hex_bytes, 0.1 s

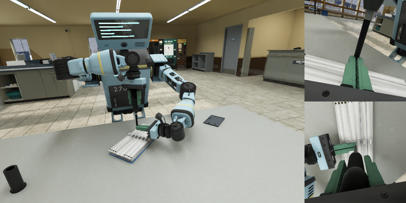R -97 241 704, -2 100 -5, -93 0 36, 34. L -88 382 701, -91 9 41, 41 0 91, 2. Base. Camera 474, -1 32 95, 100 4 0

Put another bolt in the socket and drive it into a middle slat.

800800800800800800FF7800800800800800800FF1800800800
